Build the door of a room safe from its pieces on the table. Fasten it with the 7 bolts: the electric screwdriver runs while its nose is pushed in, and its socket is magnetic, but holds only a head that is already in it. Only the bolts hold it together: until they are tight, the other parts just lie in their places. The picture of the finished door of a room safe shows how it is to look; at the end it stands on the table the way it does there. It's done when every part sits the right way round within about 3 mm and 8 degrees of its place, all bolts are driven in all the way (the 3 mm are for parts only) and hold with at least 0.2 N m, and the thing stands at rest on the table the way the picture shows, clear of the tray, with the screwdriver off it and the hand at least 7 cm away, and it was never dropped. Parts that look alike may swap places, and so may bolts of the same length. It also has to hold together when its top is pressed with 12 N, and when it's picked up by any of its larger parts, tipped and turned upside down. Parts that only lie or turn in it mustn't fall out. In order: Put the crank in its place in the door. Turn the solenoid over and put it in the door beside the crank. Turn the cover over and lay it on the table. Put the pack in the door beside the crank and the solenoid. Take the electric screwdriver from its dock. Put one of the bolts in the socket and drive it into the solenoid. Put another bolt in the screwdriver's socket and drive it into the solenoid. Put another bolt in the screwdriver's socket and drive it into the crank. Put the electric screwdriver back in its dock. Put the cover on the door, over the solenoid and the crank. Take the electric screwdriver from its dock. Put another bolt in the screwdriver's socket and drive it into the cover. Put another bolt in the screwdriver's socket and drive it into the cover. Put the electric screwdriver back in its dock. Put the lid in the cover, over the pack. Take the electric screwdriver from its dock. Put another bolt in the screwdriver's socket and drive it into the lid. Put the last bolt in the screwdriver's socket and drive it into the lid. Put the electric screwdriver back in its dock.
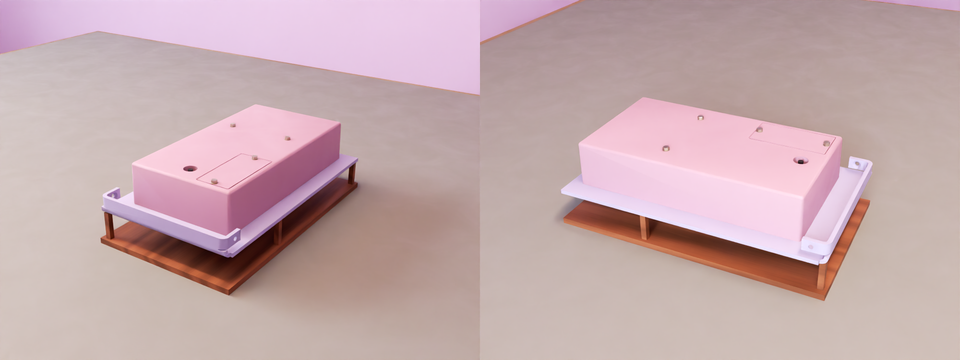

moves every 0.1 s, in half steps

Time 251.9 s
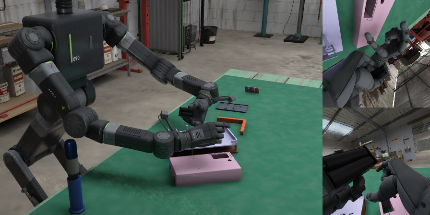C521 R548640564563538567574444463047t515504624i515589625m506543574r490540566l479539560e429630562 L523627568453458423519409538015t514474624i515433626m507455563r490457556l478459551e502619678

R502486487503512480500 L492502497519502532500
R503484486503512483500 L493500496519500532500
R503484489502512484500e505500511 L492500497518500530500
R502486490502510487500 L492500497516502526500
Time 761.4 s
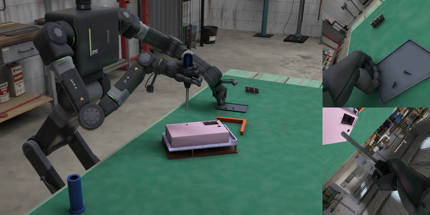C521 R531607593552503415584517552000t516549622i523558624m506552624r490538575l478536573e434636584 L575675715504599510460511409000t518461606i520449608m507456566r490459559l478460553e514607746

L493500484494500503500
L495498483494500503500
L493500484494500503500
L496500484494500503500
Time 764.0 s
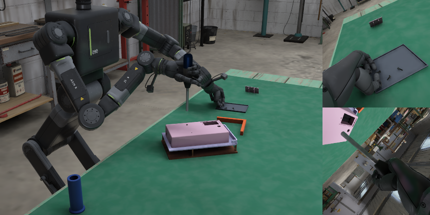C521 R531607593552503415584517552000t516549622i523558624m506552624r490538575l478536573e434636584 L575675709531595490460503408002t517465606i518440608m506457574r490459563l478460558e508607753

L499498501496500490500r500500502l500501501
Lr500501503l501501501
Ll501501501
hold
hold
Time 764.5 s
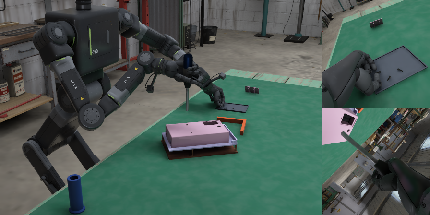C521 R531607593552503415584517552000t516549622i523558624m506552624r490538575l478536573e434636584 L575676709533594489461503408002t517465606i518440608m506457574r491460566l479461559e507607754

hold
hold
L499500499
hold
Lt500501500
L499502499
Li500501500
hold
Lt500501501
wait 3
Le482526498
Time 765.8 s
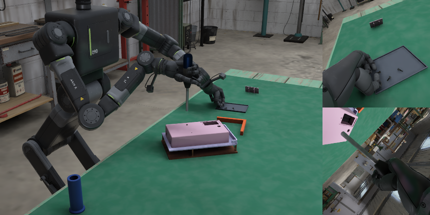C521 R531607593552503415584517552000t516549622i523558624m506552624r490538575l478536573e434636584 L575676709533594489461503408002t517465606i518440608m506457574r491460566l479461560e507607754

L497502497
L496502498t500496501i500505501
hold
Li501505500
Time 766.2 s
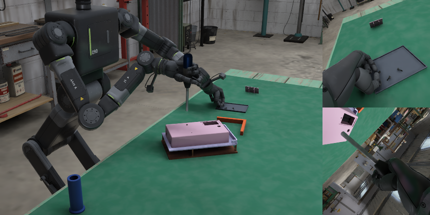C521 R531607593552503415584516552000t516549622i523558624m506552624r490538575l478536573e434636584 L575676709533594489461503408000t518463607i518444608m506457574r491460566l479461560e505610754

L497504500t500498500i501505500
hold
Li500503500
Lt500497500
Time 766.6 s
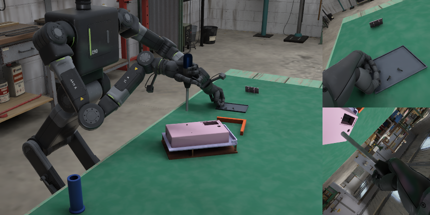C521 R531607593552503415584517552000t516549622i523558624m506552624r490538575l478536573e434636584 L575676709533594489461503408000t518461606i519448608m506457574r491460566l479461560e505610754

Lt500499500
L497502500t500499499i501502499m500500499r500500499
Lt500497498i501504498m500500497r500500497l500500497
hold
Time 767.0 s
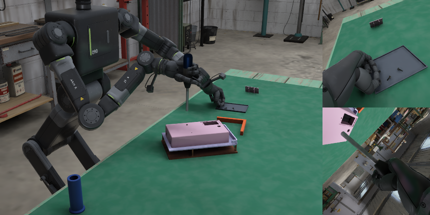C521 R531607593552503415584517552000t516549622i523558624m506552624r490538575l478536573e434636584 L575676709533594489461503408000t518461606i520448608m506456572r491460565l479461558e505610754

Li500504498m500500497r500500497
Lm500500497r500500497l501499498
Lm500500497l501499498
Lm500500497r500500497l500499498
Lm500500497r499500497l500500498
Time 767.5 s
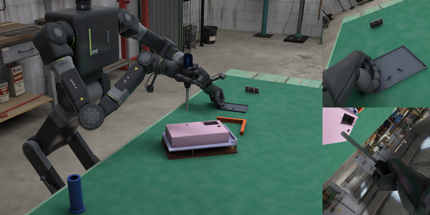C521 R531607593552503415584517552000t516549622i523558624m506552624r490538575l478536573e434636584 L575676709533594489461503408000t518461606i519449608m506456568r491460561l479460555e505610754

Lm500500497l500500498
Lr500499498l500499498
Lm500499498
Le451570483
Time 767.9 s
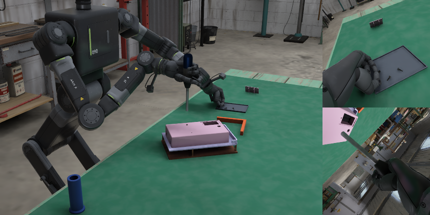C521 R531607593552503415584517552000t516549622i523558624m506552624r490538575l478536573e434636584 L575676709533594489460503408000t518461606i519449608m506456565r490459558l479459553e505610754

Lt500495498i501505498r499498499
Lt501491495i502509495m500500501r499499500
L496500504t501486492i503513492m500500501r499499500
L497498500t501485491i503513491m500500499r500499499l500500499
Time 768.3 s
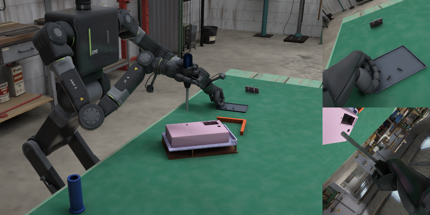C521 R531607593552503415584517552000t516549622i523558624m506552624r490538575l478536573e434636584 L575676709533594488460503408000t518461606i519449608m506456565r490458558l479459552e499619752

L497494500
L497488500i503513490r500499498
L499482501m500500499
L497482500
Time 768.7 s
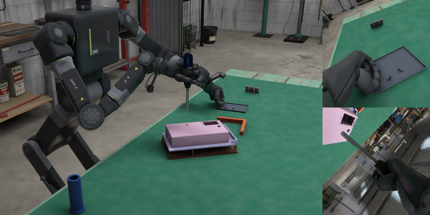C521 R531607593552503415584517552000t516549622i523558624m506552624r490538575l478536573e434636584 L574674709533594489461503408000t518461606i519449608m506455563r490457556l478459551e499618753

L499484499
L499488499i503514490
hold
hold
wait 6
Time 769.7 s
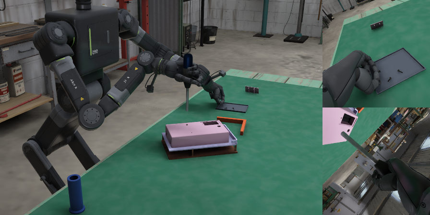C521 R531607593552503415584517552000t516549622i523558624m506552624r490538575l478536573e434636584 L574672709533594489460503408000t518461606i519449608m506455563r490457556l478459551e499618753

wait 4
R499496501 L499494499
R505496509504500496500 L499484499501502501500
R515496519509500489500 L502472496500504506500
R528498535517500478500 L503456492500514520500
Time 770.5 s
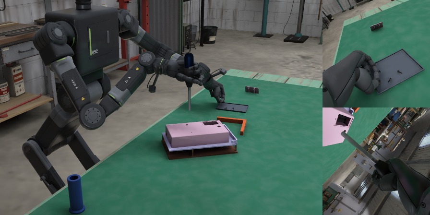C521 R533607595552504415585511552000t516549622i523558624m506552624r490538575l478536573e434636586 L575669709530595488459502409000t518461606i519449608m506455563r490457556l478459551e500617753

R539494549525500465500 L505444485498524535500
R548492559534500451500e510512562 L508436476496536548500
R552492563539500443500e522500546 L511438471493542554500
R555500563541500441500e536484523 L511446462490548554500
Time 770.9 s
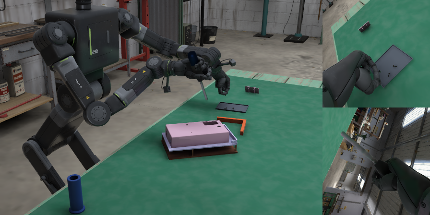C521 R543606608553506415582471549000t516549622i523558624m506552624r490538575l478536573e437638596 L575658705496598482440483422000t518461606i519449608m506455563r490457556l478459551e507610752

R555510561538500447500e549472511 L511452456485550551500
R548520548529500458500e547468508 L512456455479552548500
R540526533520500472500e541470508 L514460456474552545500
R529524519512500486500 L512464455468554539500
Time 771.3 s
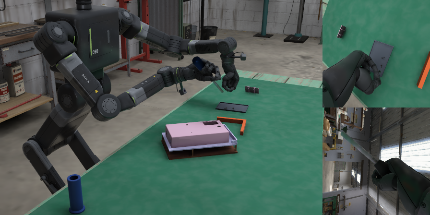C521 R553610616554506416572445542000t516549622i523558624m506552624r490538575l478536573e446632598 L577651697462589477429455446000t518461606i519449608m506455563r490457556l478459551e516606743

R520518512506498494500e523484503 L510466452462554533500
L508468451460552527500
R500500500 L510468449454550522500
R496496498501500501500 L508470448450548514500
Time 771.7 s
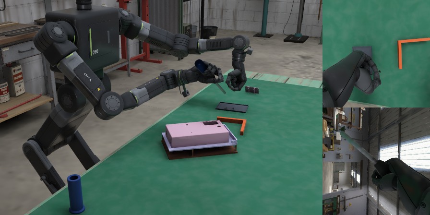C521 R556613618555506417570442542000t516549622i523558624m506552624r490538575l478536573e448630598 L579644687435571473429431488000t518461607i519449608m506455563r490457556l478459551e523602731

L505472448445546509500
R497496500 L503474445441544502500
L503476442439538494500t502485490
L500478439438534487500
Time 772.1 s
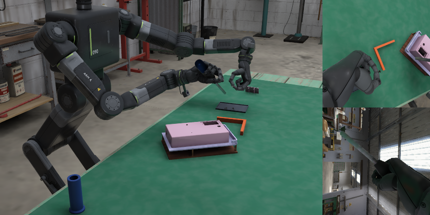C521 R556613618555506417570442542000t516549622i523558624m506552624r490538575l478536573e448630598 L581639674424557468435437542000t518461606i519449608m506455563r490457556l478459551e527598720

L499478438437528483500
L497482436437522475500
L494484433437516469500
L490492429440510463500
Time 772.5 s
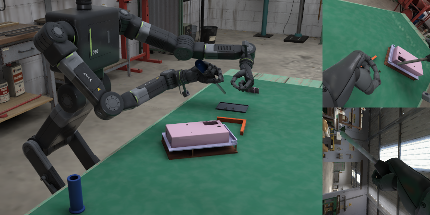C521 R556613618555506417570442542000t516549622i523558624m506552624r490538575l478536573e448630598 L581636661429554455435473571000t518461606i519449608m506455563r490457556l478459551e526601714

L486500428443504461500
L477514430449500461500
L470522437457496467500i503513490
L464520448474496478500
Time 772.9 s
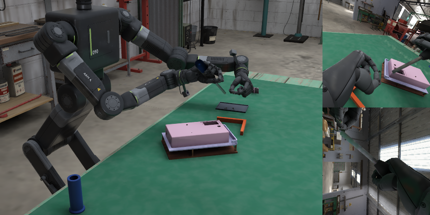C521 R556613618555506417570442542000t516549622i523558624m506552624r490538575l478536573e448630598 L578639647442552438434513574000t518461606i519449608m506455563r490457556l478459551e519615713

L464512460486496488500
L467506471
L472504480e483520508
L482500490
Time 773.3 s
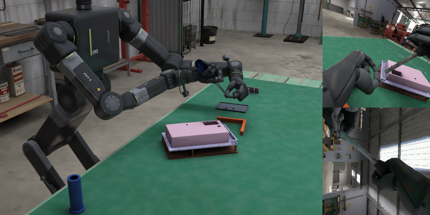C521 R556613618555506417570442542000t516549622i523558624m506552624r490538575l478536573e448630598 L573641641444552435433518572000t518461606i519449608m506455563r490457556l478459551e513622713

hold
L496496498
hold
hold
hold
hold
L497498500
hold
hold
hold
hold
hold
hold
hold
hold
hold
hold
hold
hold
hold
hold
Li503513491
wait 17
L496496501
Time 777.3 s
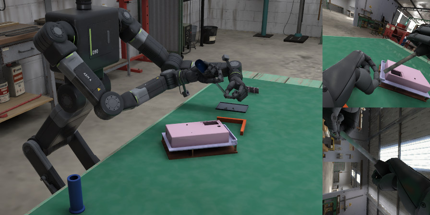C521 R556613618555506417570442542000t516549622i523558624m506552624r490538575l478536573e448630598 L572641641444552435433518572000t518461606i519449608m506455563r490457556l478459551e512623714

L496494507
L495492513
L494492517
L494492514
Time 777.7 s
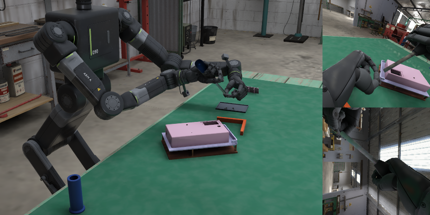C521 R556613618555506417570442542000t516549622i523558624m506552624r490538575l478536573e448630598 L572641643444552435433518572000t518461606i519449608m506455563r490457556l478459551e512623716

L496494510
hold
L497496500
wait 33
Lt502484489
hold
hold
hold
L494494497
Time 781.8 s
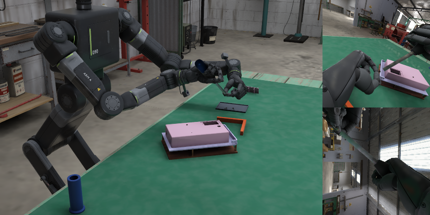C521 R556613618555506417570442542000t516549622i523558624m506552624r490538575l478536573e448630598 L572640644444552435433518572000t518461606i519449608m506455563r490457556l478459551e511623716

L492492497
L489490497
L490492498
L490492498
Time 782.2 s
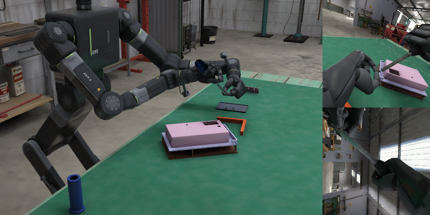C521 R556613618555506417570442542000t516549622i523558624m506552624r490538575l478536573e448630598 L570639644444552435433518572000t518461606i519449608m506455563r490457556l478459551e511624717

L493494498
L494494497
hold
L496496498
hold
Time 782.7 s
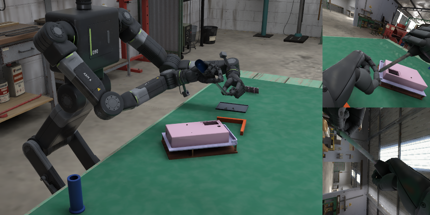C521 R556613618555506417570442542000t516549622i523558624m506552624r490538575l478536573e448630598 L570638644444552435433518572000t518461606i519449608m506455563r490457556l478459551e510625717

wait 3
L496494498
hold
L494494497
hold
